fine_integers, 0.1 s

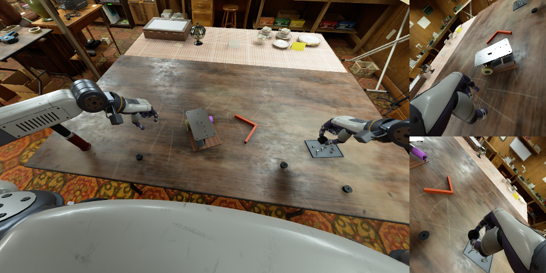R 471 -407 157, 0 -1 -100, 95 31 0, 10, tips 15 30 124, 15 66 125, 6 45 63, -10 43 56, -22 42 51. L 450 291 153, 0 0 -100, -77 64 0, 28, tips 15 -17 124, 15 -76 125, 6 -43 74, -10 -40 66, -21 -39 60. Base. Head 8 57. Camera 119 10 618, 54 8 -84, 14 -99 0
47058,-40662,15724,18445,25344,-21,1015,1492,3017,12357,1514,6565,12453,634,4498,6263,-975,4265,5567,-2188,4171,5062,45037,29097,15306,-13250,28458,40,2767,1518,-1707,12414,1541,-7614,12494,626,-4334,7445,-983,-4029,6618,-2111,-3926,5963,0,0,0,1412,9949

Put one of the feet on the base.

47443,-35540,15724,17011,26399,83,0,1636,4465,11944,1789,5170,12054,634,4501,6256,-969,4203,5624,-2128,4117,5099,45041,29100,15296,-13251,28461,30,2762,1529,-1716,12415,1562,-7629,12529,624,-4335,7494,-986,-4023,6658,-2057,-3875,5942,0,12,0,1412,9949
